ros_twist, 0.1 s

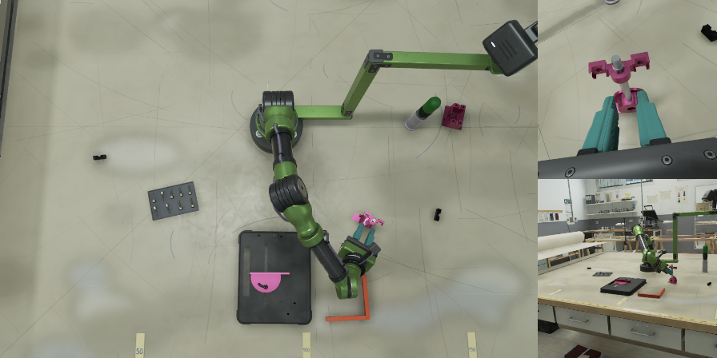R 340 261 85, -69 40 -60, 50 87 0, 25. Camera 417 -34 1364, -18 1 -98, 0 100 1

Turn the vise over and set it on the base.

twist: {linear: {x: -0.034, y: 0.015, z: -0.017}, angular: {x: 0.00, y: 0.00, z: 0.00}}
gripper: {position: 0.025}
